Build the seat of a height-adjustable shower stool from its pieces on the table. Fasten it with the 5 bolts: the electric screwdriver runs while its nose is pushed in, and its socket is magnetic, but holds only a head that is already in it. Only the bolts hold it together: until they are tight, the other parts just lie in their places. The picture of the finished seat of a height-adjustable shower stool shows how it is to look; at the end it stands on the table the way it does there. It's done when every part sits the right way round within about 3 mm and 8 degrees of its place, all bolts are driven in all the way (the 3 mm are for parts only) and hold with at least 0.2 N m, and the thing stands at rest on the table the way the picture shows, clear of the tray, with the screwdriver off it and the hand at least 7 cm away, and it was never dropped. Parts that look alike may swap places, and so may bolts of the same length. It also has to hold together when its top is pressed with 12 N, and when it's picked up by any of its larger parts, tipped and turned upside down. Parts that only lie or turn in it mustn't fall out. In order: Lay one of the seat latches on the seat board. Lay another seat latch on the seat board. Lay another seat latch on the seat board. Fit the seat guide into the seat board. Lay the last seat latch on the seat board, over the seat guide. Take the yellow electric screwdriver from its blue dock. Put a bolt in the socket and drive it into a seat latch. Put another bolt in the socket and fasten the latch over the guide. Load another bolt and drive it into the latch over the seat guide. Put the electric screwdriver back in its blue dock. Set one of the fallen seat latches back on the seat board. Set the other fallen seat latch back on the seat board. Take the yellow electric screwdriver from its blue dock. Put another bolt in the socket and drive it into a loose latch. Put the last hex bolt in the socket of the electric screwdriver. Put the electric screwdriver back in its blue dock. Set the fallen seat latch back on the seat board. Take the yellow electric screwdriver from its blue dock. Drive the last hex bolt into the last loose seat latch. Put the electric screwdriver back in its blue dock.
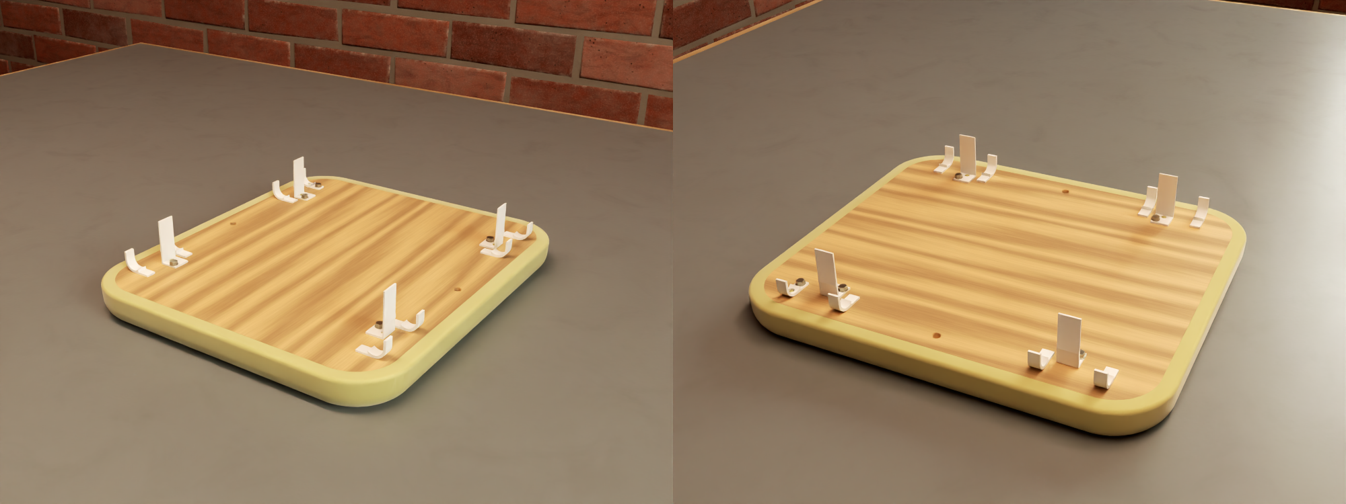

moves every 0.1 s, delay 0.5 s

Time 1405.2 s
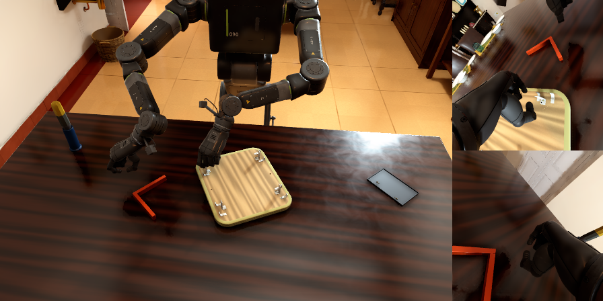C542 R407718459486599501404487474006t517532607i518562607m507544574r490540566l478539559e410652541 L481714468500600499557501582013t518473606i517433608m506457574r490459566l479461559e570655513

B485453501
B487459501
B488464501
B490471500
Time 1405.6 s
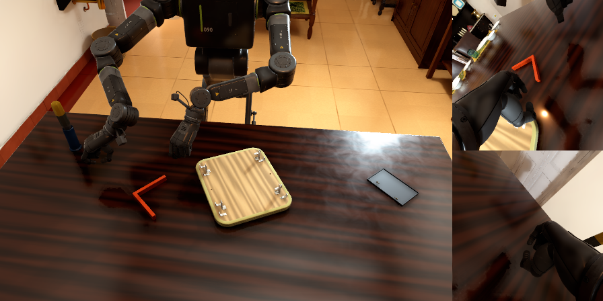C542 R383718470486599501405487473006t517532607i518562607m507544574r490540566l478539559e386652551 L457714479500600499557501582013t518473606i517433608m506457574r490459566l479461559e545655524

B493477500
B495484500
B497491500
hold
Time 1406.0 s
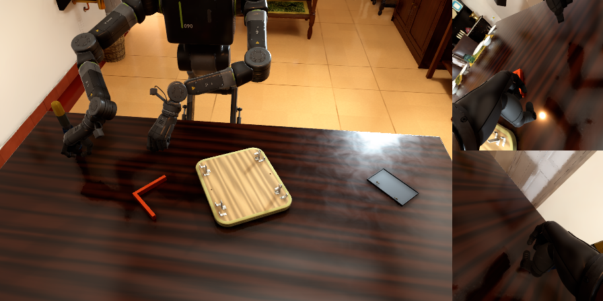C542 R363718478486599501405487473006t517532607i518562607m507544574r490540566l478539559e366652560 L437714488500600499557501582013t518473606i517433608m506457574r490459566l479461559e526655533

hold
hold
hold
hold
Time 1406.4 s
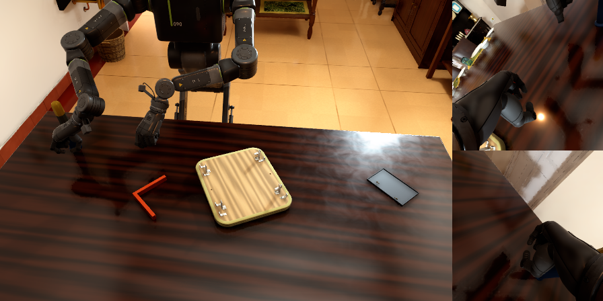C542 R353718483486599501405487473006t517532607i518562607m507544574r490540566l478539559e356652564 L427714492500600499557501582013t518473606i517433608m506457574r490459566l479461559e516655537

hold
hold
hold
hold
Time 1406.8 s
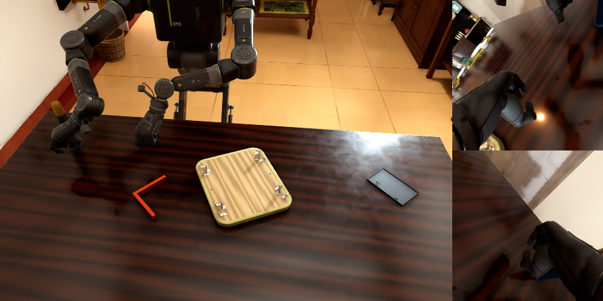C542 R353718483486599501405487473006t517532607i518562607m507544574r490540566l478539559e356652564 L427714492500600499557501582013t518473606i517433608m506457574r490459566l479461559e515655537

hold
hold
hold
hold
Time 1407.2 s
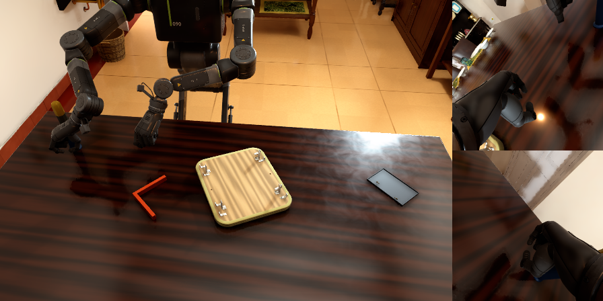C542 R352718483486599501405487473006t517532607i518562607m507544574r490540566l478539559e355652564 L427714493500600499557501582013t518473606i517433608m506457574r490459566l479461559e515655537

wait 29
R501498501
R502487503501497503500
R502473506502494506500
R503460508504491509500
R505454510505489511500
R505452510505487513500e489476504
R503453510505487513500
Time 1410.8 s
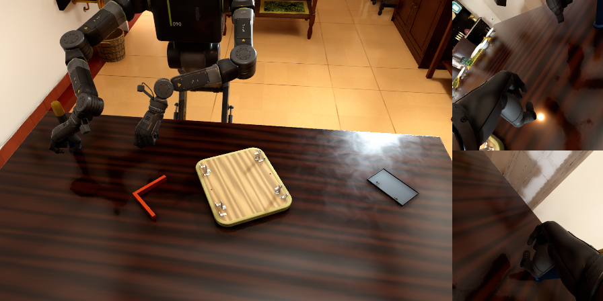C542 R353718483486599501405487473006t517532607i518562607m507544574r490540566l478539559e355652564 L427714493500600499557501582013t518473606i517433608m506457574r490459566l479461559e515655537

R502457510506487513500
R503462511506487513500
R503463511506487513500
R503467512505488513500
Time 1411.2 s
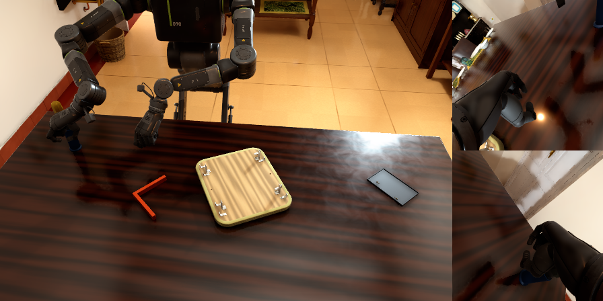C542 R353704486474597503411477461006t517532607i518562607m507544574r490540566l478539559e351646566 L427714493500600499557501582013t518473606i517433608m506457574r490459566l479461559e515655537

R503472512505488513500e492483507
R504476511505487513500
R504479511506487513500
R504484511506487512500
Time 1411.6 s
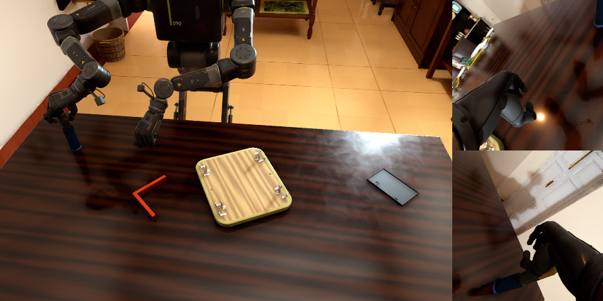C542 R354686490455589504426465443006t517532607i518562607m507544574r490540566l478539559e346637569 L427714493500600499557501582013t518473606i517433608m506457574r490459566l479461559e515655538

R503488511505487513500
R504491511505487513500
R503493511505488513500
R503493511505488512500
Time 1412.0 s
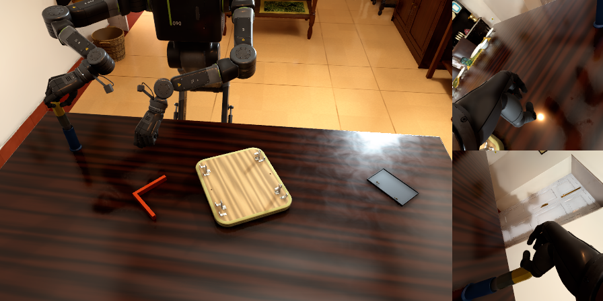C542 R354673495438579500445458428006t517532607i518562607m507544574r490540566l478539559e342630572 L427714493500600499557501582013t518473606i517433608m506457574r490459566l479461559e515655538

R503494512505487512500
R502494512505487513500
R502494512505487513500e491493515
R502494512506487513500
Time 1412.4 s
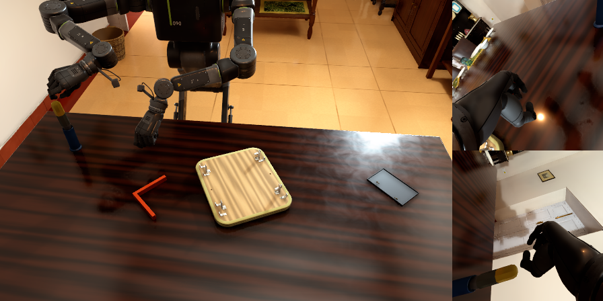C542 R354668499425566493469456416006t517532607i518562607m507544574r490540566l478539559e339627577 L427714493500600499557501582013t518473606i517433608m506457574r490459566l479461559e515655538

R502496513506487513500
R502501512505487513500
R502505512505487513500
R502509512505487512500
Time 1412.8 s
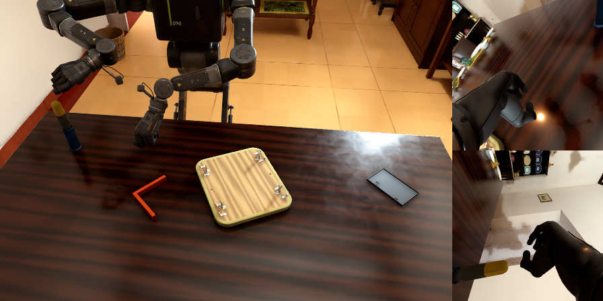C542 R355665503417552482493459409006t517532607i518562607m507544574r490540566l478539559e335626582 L427714493500600499557501582013t518473606i517433608m506457574r490459566l479461559e515655538

R502513512505487512500
R502517512505488513500
R502521512505488513500
R502524511505487512500e493513520
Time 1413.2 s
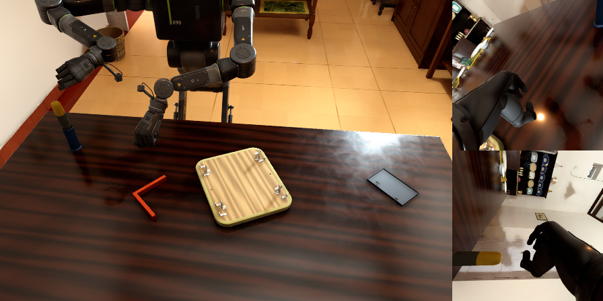C542 R355664508412537470518468407006t517532607i518562607m507544574r490540566l478539559e331624589 L427714493500600499557501582013t518473606i517433608m506457574r490459566l479461559e515655538

R501529512506486512500
R501532511505487513500e495516519
R501533511505488513500
R500535511505488512500e497514513
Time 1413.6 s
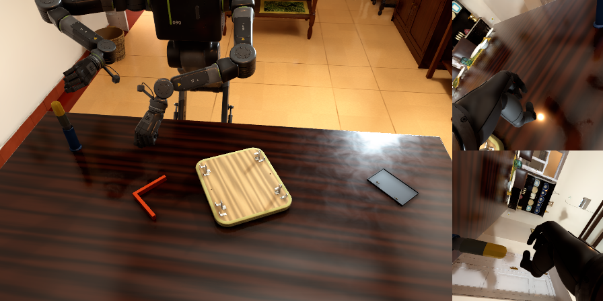C542 R355669512414524456540480411006t517532607i518562607m507544574r490540566l478539559e328626597 L427714493500600499557501582013t518473606i517433608m506457574r490459566l479461559e515654538

R500529509504490509500
R500521507503493506500
R501508504501496503500
R500503503
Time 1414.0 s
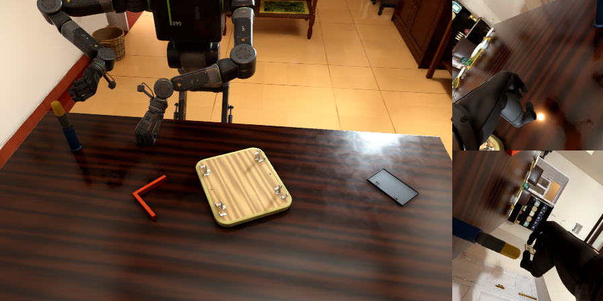C542 R356681516420512441559496419006t517532607i518562607m507544574r490540566l478539559e325632605 L427714493500600499557501582013t518473606i517433608m506457574r490459566l479461559e515655538

hold
hold
hold
hold
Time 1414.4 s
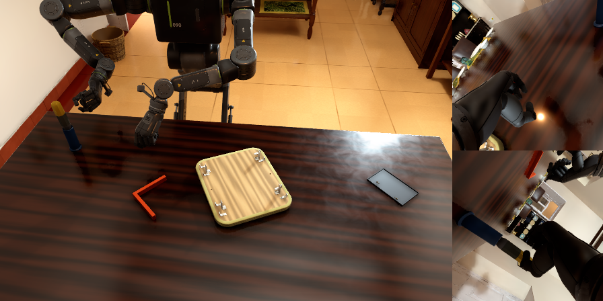C542 R356693519428505431569510429006t517532607i518562607m507544574r490540566l478539559e325637608 L427714493500600499557501582013t518473606i517433608m506457574r490459566l479461559e515656537

Rt500498502i499502504m500500502
Rt501490510i498513513m499501514r500499506l501499503
Rt501474517i500529517m497518537r499505532l502496517
Rt499466514i502537510m497549546r496533552l498514541
Rt498470506i504524503m499557532r497561545l493549543
Rt498482500m500537511r499555521l492562523
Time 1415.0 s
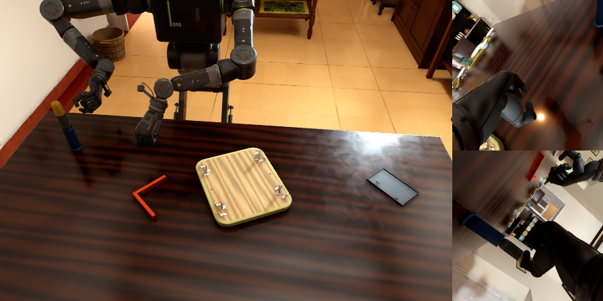C542 R356694520429505430570511430006t517532607i518562608m507544574r490540566l478539559e325637609 L427714493500600499557501582013t518473606i517433608m506457574r490459566l479461559e515656537

Rt498491498i502505499m501519500r501529502l494545501
Rr501514498l499521493
Rm500505500l500508496
hold
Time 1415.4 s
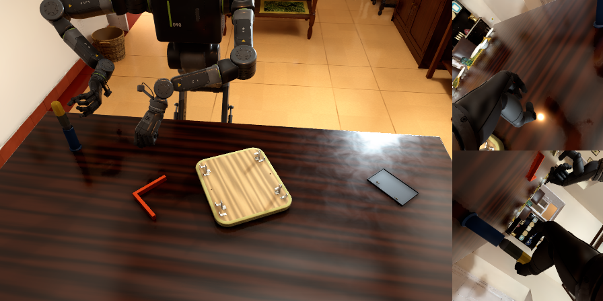C542 R355694520429505430570511430071t517501625i518598625m503576622r488558613l479544594e325637609 L427714493500600499557501582013t518473606i517433608m506457574r490459566l479461559e515656537

hold
R501499501500500501500
hold
hold
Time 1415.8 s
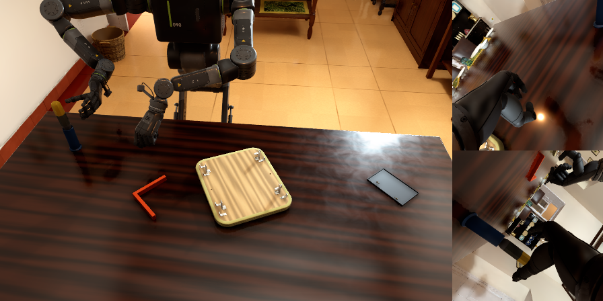C542 R356694520429505430570511430096t515488623i521606624m504606625r488605622l471602604e325637609 L427714493500600499557501582013t518473606i517433608m506457574r490459566l479461559e515656537

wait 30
R496499496t500503501i500497501m500497500r500497500l501498501
R488501489
R481501483t500504501i500496501m500496500r500496500l500498501
R477501479m500497500
R476501477
